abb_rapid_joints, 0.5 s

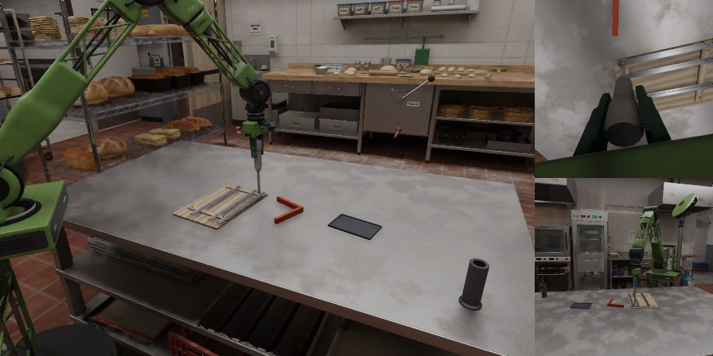R joints -5 40 101 0 39 -123, 862 72 170, 0 0 -100, -79 -62 0, 34. Torso joints 621. Base. Camera 444 -1136 601, 33 87 -38, 93 -36 -3
MoveAbsJ [-5.3,40.0,101.0,-0.4,38.8,-122.6], vmax, fine, tool0;
g_MoveTo 34.5;
Set_torso [621.2];
Set_base [0.0,0.0,0.0];

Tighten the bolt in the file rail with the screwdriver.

MoveAbsJ [-5.3,39.5,100.7,-0.3,39.5,-122.9], vmax, fine, tool0;
g_MoveTo 9.9;
